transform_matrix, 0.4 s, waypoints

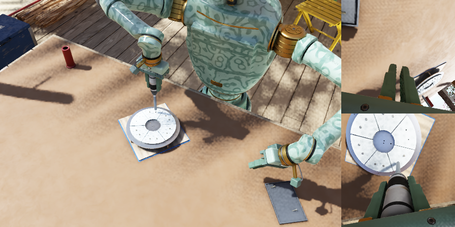R 463 -144 188, 0 1 -100, 1 -100 -1, 33. L 532 307 81, 11 -62 -78, 59 -59 55, 8. Base. Camera 1157 340 976, -57 -34 -75, -51 86 0
right matrix: 1.000 0.008 -0.001 0.463 0.008 -1.000 0.009 -0.144 -0.001 -0.009 -1.000 0.188; gripper: 0.033
left matrix: 0.799 0.592 0.109 0.532 0.521 -0.590 -0.617 0.307 -0.300 0.550 -0.780 0.081; gripper: 0.008
base: 0.000 0.000 0.000

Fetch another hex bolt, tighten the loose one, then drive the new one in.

right matrix: 1.000 0.008 -0.001 0.463 0.008 -1.000 0.009 -0.143 -0.001 -0.009 -1.000 0.189; gripper: 0.023
left matrix: 0.479 0.873 0.093 0.545 0.788 -0.381 -0.484 0.348 -0.387 0.305 -0.870 0.074; gripper: 0.009
